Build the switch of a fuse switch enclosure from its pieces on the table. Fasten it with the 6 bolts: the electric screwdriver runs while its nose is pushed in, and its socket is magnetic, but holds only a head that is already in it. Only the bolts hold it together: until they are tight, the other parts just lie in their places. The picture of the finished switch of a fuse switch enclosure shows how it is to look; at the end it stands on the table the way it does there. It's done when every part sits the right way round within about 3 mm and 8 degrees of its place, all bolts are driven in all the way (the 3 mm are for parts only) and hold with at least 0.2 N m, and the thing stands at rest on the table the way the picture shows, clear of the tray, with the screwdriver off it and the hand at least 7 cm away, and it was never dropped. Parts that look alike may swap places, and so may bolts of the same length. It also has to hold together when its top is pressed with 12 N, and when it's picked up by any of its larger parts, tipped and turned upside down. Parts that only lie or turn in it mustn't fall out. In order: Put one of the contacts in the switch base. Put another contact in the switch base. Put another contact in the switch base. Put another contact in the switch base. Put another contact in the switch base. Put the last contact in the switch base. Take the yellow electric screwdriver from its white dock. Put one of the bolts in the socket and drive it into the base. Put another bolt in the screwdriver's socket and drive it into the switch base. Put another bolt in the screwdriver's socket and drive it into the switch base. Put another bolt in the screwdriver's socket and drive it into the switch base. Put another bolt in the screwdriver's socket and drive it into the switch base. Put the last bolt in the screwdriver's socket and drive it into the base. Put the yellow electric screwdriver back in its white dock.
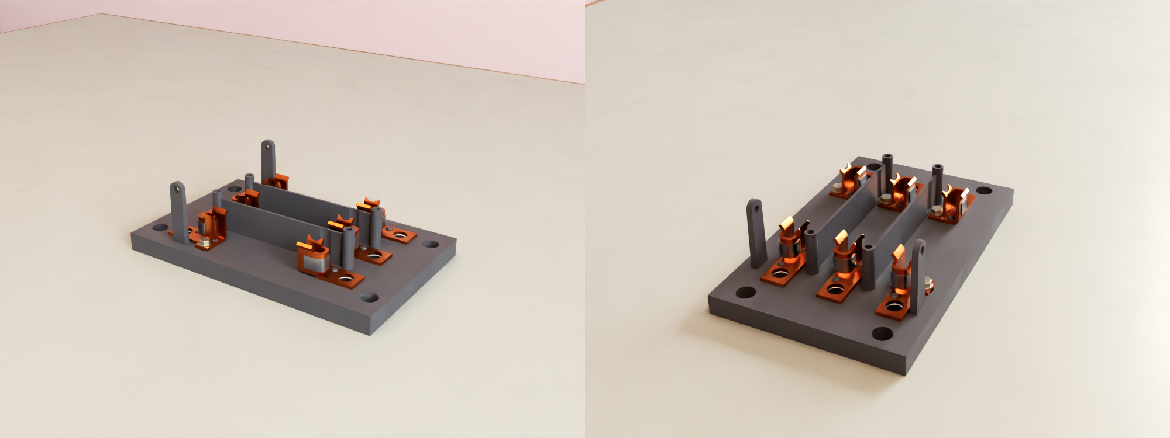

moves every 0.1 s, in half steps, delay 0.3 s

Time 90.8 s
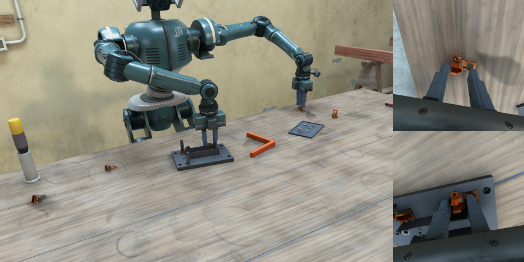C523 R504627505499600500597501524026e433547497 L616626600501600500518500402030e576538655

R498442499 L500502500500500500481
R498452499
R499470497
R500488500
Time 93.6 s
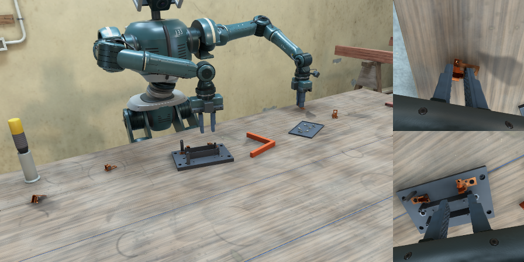C523 R501612504499600500599501516031e429538496 L616624601501600500518500402018e576537655

R434500479500552500500 L443458447502522501500
R432504478500552500500 L432484434501524503500
R432504478502554501500e437490497 L426500428499524502500
R433502481501554503505 L425506430500524500500
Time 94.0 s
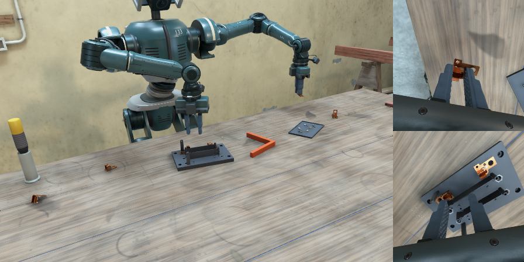C523 R488611500500600500598500481031e417537493 L610608596501600501508500400018e573534659

R435498481499552502500 L422506431500526500500
R432500482500552500500 L419502429499526502500
R433500481500552500500 L420500430499524502500
R435500481500552500500 L424502432500524500500
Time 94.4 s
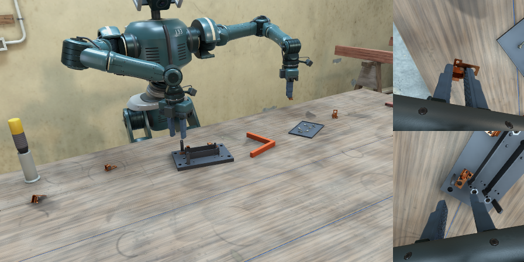C523 R473612496499600500583501445036e403535492 L594607581501600501490501400018e577538654

R436498482502552501500 L427500429500524500500
R435496484502552501500 L428496427499524502500
R434496483499552502500 L427494426499526502500
R435498481499552502500e443496523 L422494426500526500500
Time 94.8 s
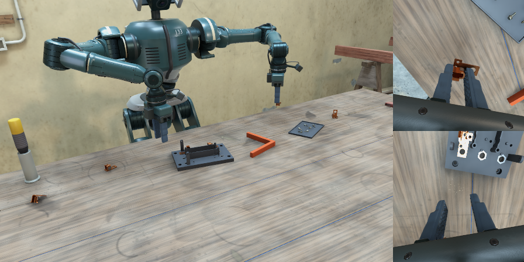C523 R459611492500600500556501417036e388534494 L577608566501600501472501404018e582546643

R435500481500552500500 L418498426500524500500
R435500481500552500500 L419500429500524500500
R434502483502552501500 L419500429500524500500e485528397
R435502484502552501500 L419504429500524500500
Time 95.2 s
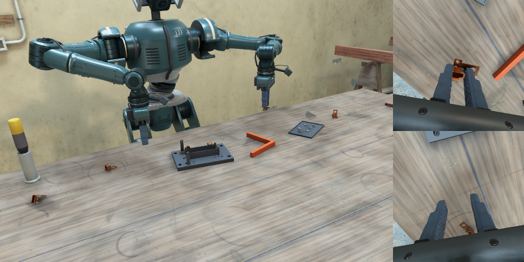C523 R444611488499600501520501402036e375534498 L561606550501600500454501411018e584558624

R435500484499552502500 L420504430499526502500
R434498483499552502500 L423502429499526502500
R435498481500552500500 L424500427499524502500
R437502481500552500500 L426504428500524500500e460492408
